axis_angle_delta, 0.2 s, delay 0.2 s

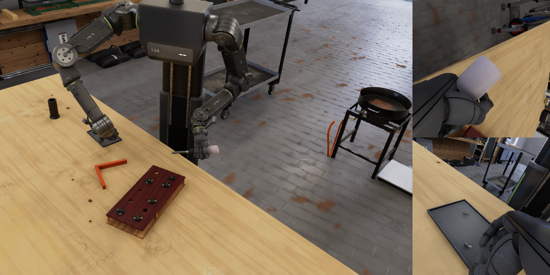R 290 -243 784, -6 -36 -93, -99 17 0, 3, tips 14 28 91, 16 50 92, 6 37 62, -8 33 55, -18 33 50. L 362 214 861, 99 3 12, -10 -45 89, 0, tips 30 -55 85, 16 -31 59, 5 -29 59, -8 -26 55, -18 -25 53. Base. Camera 1541 431 1787, -81 -14 -57, -22 97 8

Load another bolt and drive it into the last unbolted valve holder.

right position: -0.1 -0.1 0.0; rotation: -0.26 0.38 0.89 0.9; gripper: 0.3; thumb: 0.0 0.0 0.0; index: 0.0 0.0 0.0; middle: 0.0 0.0 0.0; ring: 0.0 0.0 0.0; little: 0.0 0.0 0.0
left position: -0.2 0.2 -0.2; rotation: -0.55 0.61 0.57 1.0; thumb: -0.2 -0.5 -0.3; index: 0.2 -0.8 -1.2; middle: 0.0 -0.8 -0.9; ring: -0.1 -0.9 -1.2; little: 0.0 -0.8 -1.5
base: 0.0 0.0 0.0
